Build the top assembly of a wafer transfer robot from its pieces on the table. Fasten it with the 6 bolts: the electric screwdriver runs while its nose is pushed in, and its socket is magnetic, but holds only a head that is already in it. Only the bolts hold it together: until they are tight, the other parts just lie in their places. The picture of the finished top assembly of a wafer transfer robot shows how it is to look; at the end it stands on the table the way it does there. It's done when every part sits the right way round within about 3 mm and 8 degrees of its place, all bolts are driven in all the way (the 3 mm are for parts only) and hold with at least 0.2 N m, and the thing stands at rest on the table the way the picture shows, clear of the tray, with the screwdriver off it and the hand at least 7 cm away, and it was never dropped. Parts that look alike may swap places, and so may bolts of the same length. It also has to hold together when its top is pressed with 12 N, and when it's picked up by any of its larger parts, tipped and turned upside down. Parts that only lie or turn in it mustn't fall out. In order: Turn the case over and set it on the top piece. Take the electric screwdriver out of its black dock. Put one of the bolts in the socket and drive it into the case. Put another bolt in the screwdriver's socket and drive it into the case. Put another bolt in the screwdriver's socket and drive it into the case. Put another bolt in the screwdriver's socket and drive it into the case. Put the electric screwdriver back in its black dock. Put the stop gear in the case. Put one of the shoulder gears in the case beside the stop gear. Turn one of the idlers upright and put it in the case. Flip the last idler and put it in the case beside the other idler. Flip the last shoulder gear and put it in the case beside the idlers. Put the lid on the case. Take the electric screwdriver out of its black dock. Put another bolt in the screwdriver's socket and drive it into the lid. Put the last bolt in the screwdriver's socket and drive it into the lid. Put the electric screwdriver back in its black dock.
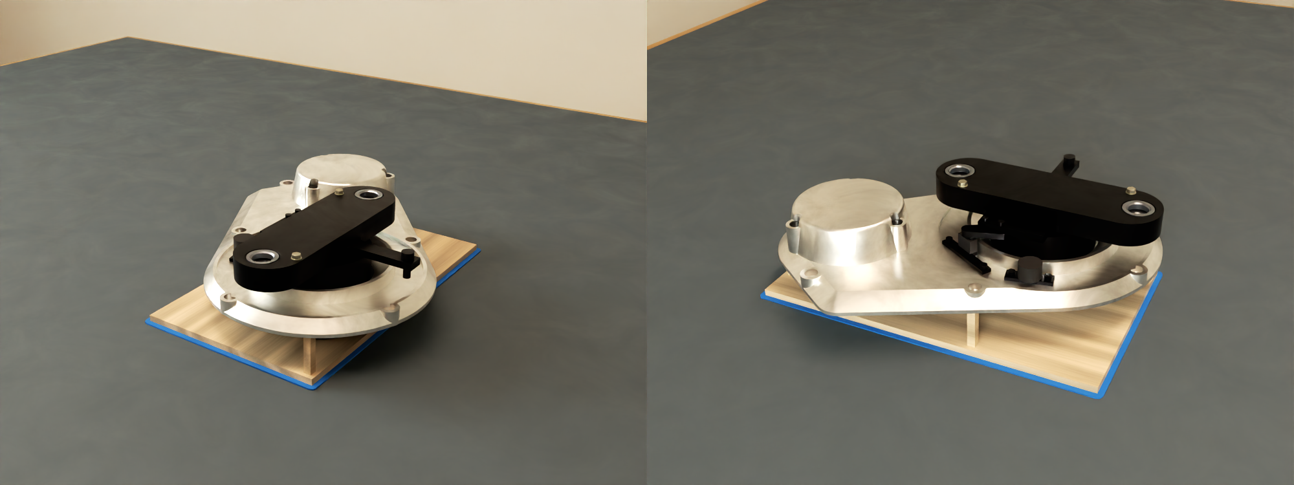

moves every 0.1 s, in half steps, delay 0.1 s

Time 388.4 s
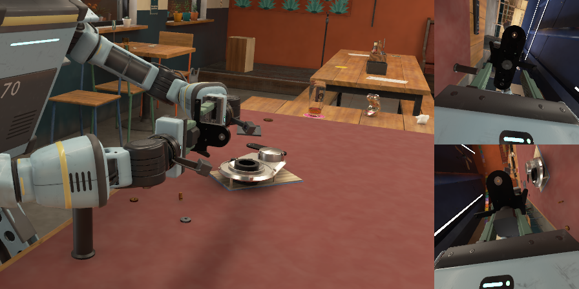C517 R488573509531501595500600499037e397575434 L491573520469500405500400500062e462572634

L500498500
hold
hold
hold
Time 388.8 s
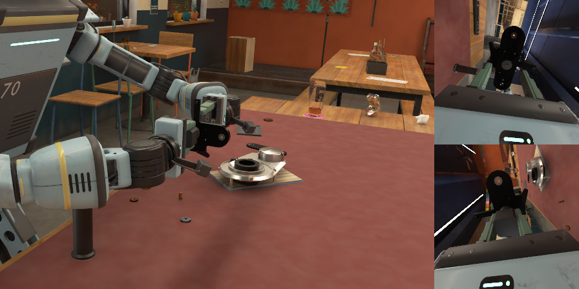C517 R488573509531500595500600500037e397575434 L491573520469500405500400500062e462572634

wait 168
L497500496
L495500491
L495500482500502500500e498512481
L493498474e496520471
L493500474500502500500
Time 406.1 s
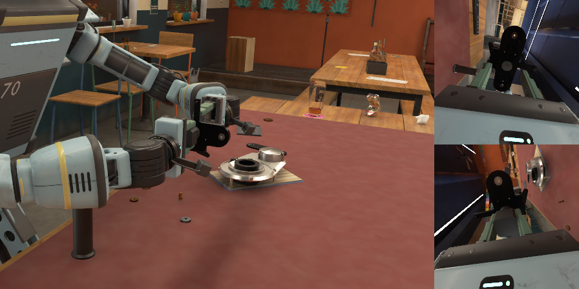C517 R488573509531500595500600500037e397575434 L491573518469500405500400500062e462573632

L494500481e497514479
L494498488
L497500492
L498500495
